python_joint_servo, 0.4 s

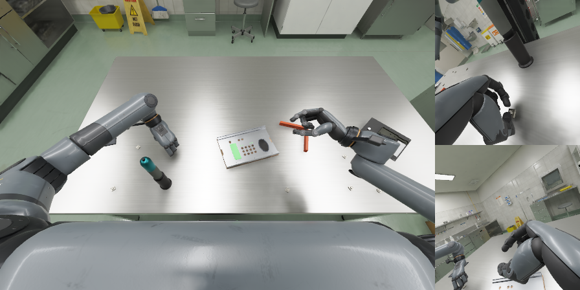R joints -23 75 -15 108 -1 41 118, 440 -259 216, 0 94 -34, 97 9 24, 11, tips 17 27 123, 25 66 125, 6 44 75, -13 40 67. L joints 30 48 -42 90 93 -90 -100, 461 214 12, -1 -1 -100, 68 73 -1, 2, tips 17 -34 108, 25 -59 109, 6 -44 75, -13 -40 67. Torso joints 670. Base. Head 0 60. Camera 117 0 648, 50 0 -87, 0 -100 0
right.servo_j([-0.407, 1.314, -0.255, 1.893, -0.021, 0.717, 2.067])
right.gripper.move(0.011)
right.move_thumb(0.017, 0.027, 0.123)
right.move_index(0.025, 0.066, 0.125)
right.move_middle(0.006, 0.044, 0.075)
right.move_ring(-0.013, 0.040, 0.067)
left.servo_j([0.530, 0.845, -0.741, 1.569, 1.628, -1.575, -1.744])
left.gripper.move(0.002)
left.move_thumb(0.017, -0.034, 0.108)
left.move_index(0.025, -0.059, 0.109)
left.move_middle(0.006, -0.044, 0.075)
left.move_ring(-0.013, -0.040, 0.067)
torso.move(0.670)
base.move(0.000, 0.000, 0.000)
head.move(-0.002, 1.046)

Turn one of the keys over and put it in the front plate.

left.servo_j([0.529, 0.835, -0.747, 1.553, 1.619, -1.567, -1.754])
head.move(-0.004, 1.046)
